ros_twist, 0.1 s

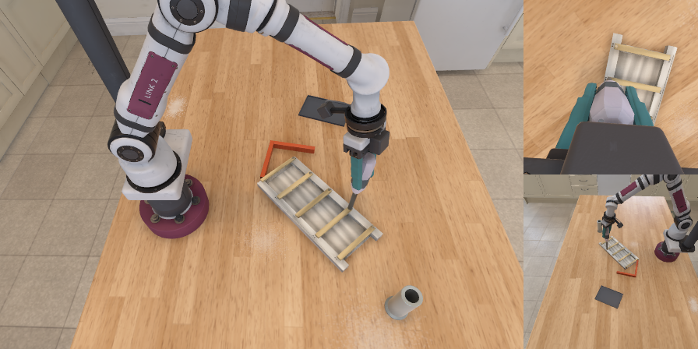R 451 -12 924, 15 -14 -98, -67 -74 0, 33. Camera 282 -392 1489, -7 57 -82, 100 3 -6

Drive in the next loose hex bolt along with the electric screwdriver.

twist: {linear: {x: 0.000, y: 0.000, z: 0.013}, angular: {x: 0.00, y: 0.00, z: 0.00}}
gripper: {position: 0.023}
